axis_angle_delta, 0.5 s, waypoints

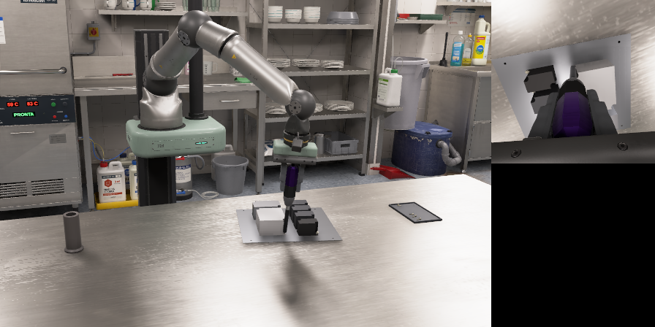R 595 246 152, -8 -4 -100, -31 -95 7, 31. Base. Camera 1755 -285 595, -90 31 -29, 32 95 2

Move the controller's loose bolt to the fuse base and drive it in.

position: 0.0 0.0 0.3; rotation: 0.34 -0.55 -0.76 0.7; gripper: 2.1
